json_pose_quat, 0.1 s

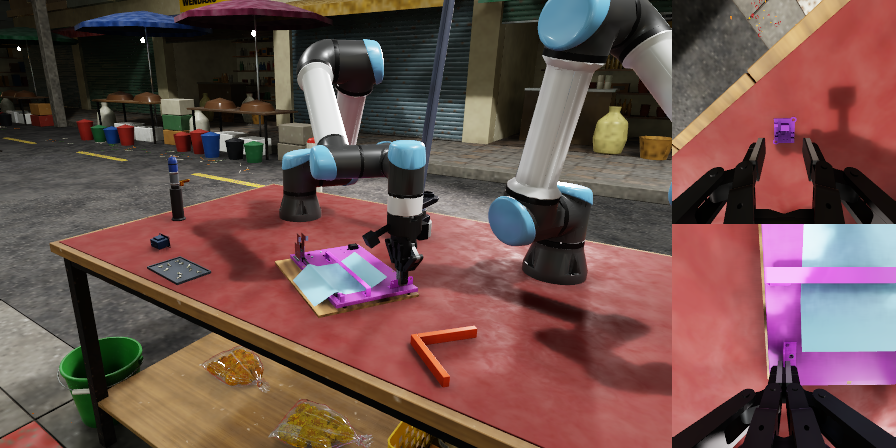R 399 165 51, -2 0 -100, -51 -86 1, 0. L 371 766 59, 0 0 -100, 78 -62 0, 42. Camera 1262 600 482, -77 -55 -31, -58 81 0
{"right": {"position": [0.399, 0.165, 0.051], "rotation": [0.003, 0.964, -0.265, -0.010], "gripper": 0.000}, "left": {"position": [0.371, 0.766, 0.059], "rotation": [0.001, 0.901, 0.434, 0.002], "gripper": 0.042}}

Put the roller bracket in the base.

{"right": {"position": [0.400, 0.165, 0.050], "rotation": [0.001, 0.964, -0.265, -0.014], "gripper": 0.014}}
